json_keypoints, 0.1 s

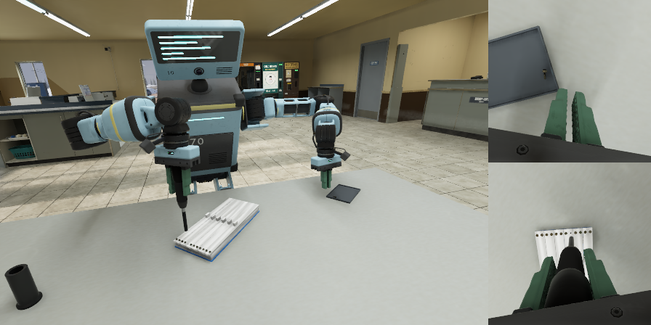R 558 -115 203, 8 -6 -100, -58 -81 0, 34. L 404 442 64, 9 3 -100, 12 -99 -2, 8. Base. Camera 1173 -84 474, -92 23 -32, 25 97 -4
{"right": {"points": [548.6, -108.5, 322.0, 573.7, -93.3, 202.6, 542.1, -137.2, 202.6]}, "left": {"points": [393.7, 438.3, 183.4, 405.8, 428.4, 63.6, 402.4, 456.3, 64.3]}, "base": [0.0, 0.0, 0.000]}

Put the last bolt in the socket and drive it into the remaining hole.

{"right": {"points": [548.3, -108.3, 323.0, 563.5, -106.8, 203.6, 551.7, -123.2, 203.6]}, "left": {"points": [396.2, 462.4, 177.8, 404.7, 452.7, 57.6, 397.2, 480.3, 58.2]}}
